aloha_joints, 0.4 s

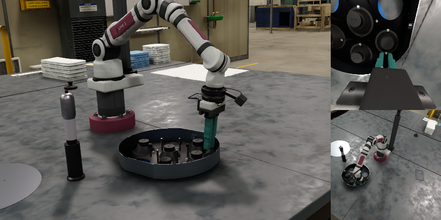R joints -4 54 77 -18 64 155, 464 26 36, -11 -3 -99, -21 98 0, 13. Camera 1169 -741 435, -73 63 -27, 66 75 -5
[-0.065, 0.948, 1.347, -0.322, 1.119, 2.708, 0.16]

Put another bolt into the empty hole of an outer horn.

[-0.067, 0.957, 1.345, -0.318, 1.107, 2.712, 0.16]
